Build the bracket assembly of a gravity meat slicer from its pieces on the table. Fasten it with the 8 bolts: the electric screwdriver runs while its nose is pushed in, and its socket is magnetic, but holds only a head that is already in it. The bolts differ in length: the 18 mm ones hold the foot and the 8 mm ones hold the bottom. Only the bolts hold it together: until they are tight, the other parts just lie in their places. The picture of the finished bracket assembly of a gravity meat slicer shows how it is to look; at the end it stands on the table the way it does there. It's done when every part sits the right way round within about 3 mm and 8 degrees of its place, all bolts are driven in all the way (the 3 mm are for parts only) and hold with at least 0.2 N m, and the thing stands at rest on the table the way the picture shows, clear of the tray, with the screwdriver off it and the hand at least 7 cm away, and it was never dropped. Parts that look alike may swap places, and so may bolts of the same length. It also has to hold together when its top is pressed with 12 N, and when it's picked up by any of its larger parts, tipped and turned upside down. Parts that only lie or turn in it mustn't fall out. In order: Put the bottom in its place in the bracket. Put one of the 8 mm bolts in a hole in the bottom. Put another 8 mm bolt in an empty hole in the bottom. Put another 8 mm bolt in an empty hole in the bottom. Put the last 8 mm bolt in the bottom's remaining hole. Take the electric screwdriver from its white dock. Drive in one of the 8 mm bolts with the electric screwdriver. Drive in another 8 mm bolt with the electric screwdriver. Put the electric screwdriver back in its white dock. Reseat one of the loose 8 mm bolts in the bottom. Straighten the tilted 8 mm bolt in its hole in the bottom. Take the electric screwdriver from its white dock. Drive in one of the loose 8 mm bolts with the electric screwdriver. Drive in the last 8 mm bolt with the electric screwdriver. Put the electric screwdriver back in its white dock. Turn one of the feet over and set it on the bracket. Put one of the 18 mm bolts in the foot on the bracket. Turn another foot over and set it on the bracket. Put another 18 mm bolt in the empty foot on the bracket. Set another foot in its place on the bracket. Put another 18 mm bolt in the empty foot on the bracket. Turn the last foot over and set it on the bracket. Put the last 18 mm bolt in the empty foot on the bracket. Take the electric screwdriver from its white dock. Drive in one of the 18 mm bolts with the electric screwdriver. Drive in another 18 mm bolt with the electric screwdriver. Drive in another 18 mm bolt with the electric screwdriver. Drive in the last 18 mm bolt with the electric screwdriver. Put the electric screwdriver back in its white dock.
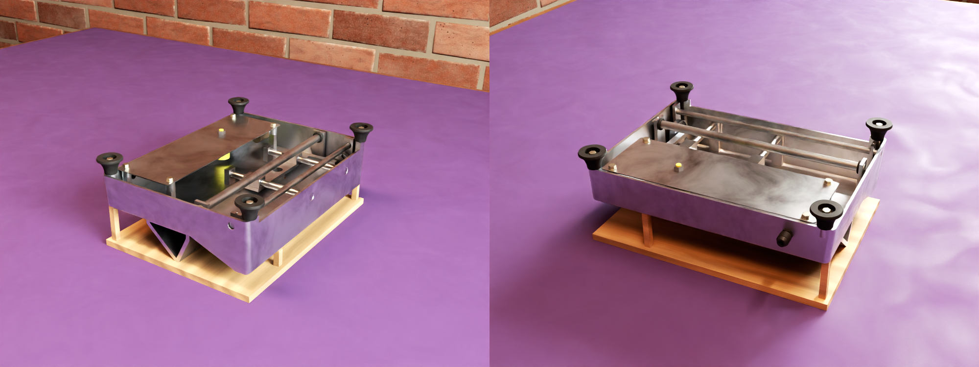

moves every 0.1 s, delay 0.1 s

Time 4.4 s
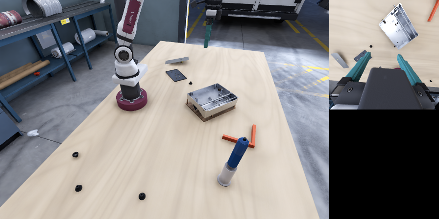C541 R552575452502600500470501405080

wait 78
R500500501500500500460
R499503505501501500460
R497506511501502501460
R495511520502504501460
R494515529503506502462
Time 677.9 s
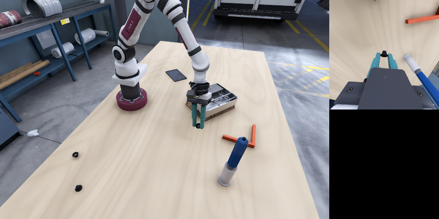C541 R537628367504595468581478445023

R542494537492488507500
R542493538492487506500
R543492537491487506500
R543493536491487506500
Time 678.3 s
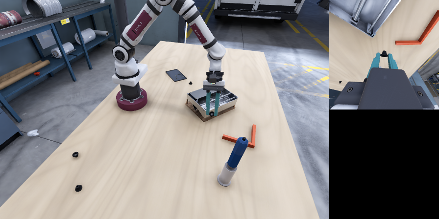C541 R557625385501589455592482466023

R542494537491488506500
R542494539491488507500
R543494538490487507500
R544494536490487506500
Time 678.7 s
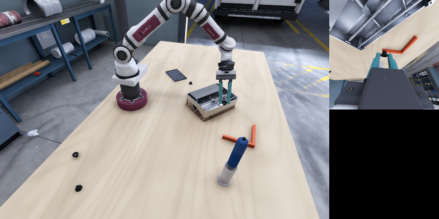C541 R572622398500583445598488482023

R542494535491488505500
R539495535492488505500
R531500530493490505500
R522506522495493503500
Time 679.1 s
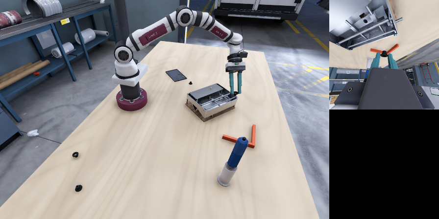C541 R589620413503575434600496500023

R513510513497496501500
R507512506498497500500
R504511502
R501509501500500500500
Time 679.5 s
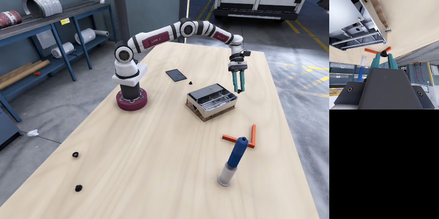C541 R595624419506571430600499507023

R500507500
R500505500
R500504500
R500503500
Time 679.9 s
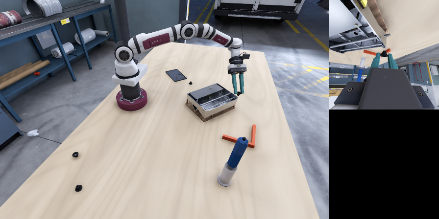C541 R595626419506572430600499507023

hold
R500501499
hold
hold
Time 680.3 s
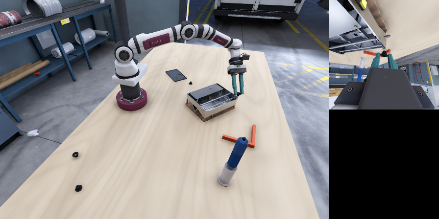C541 R595627419505572430600499507023

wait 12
R501502500
R501503499
hold
hold
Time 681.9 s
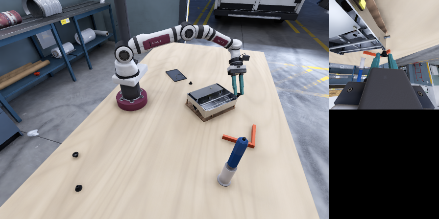C541 R595628419505572430600499507023

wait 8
R499500501
R499500501499500500500
R499501501
R500503500
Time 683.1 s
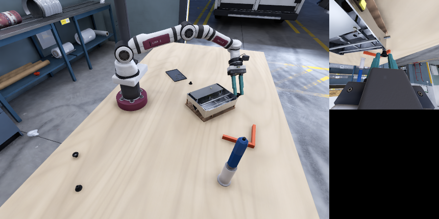C541 R595628419506571430600499507023

R500503500
R500502500
hold
R500501500
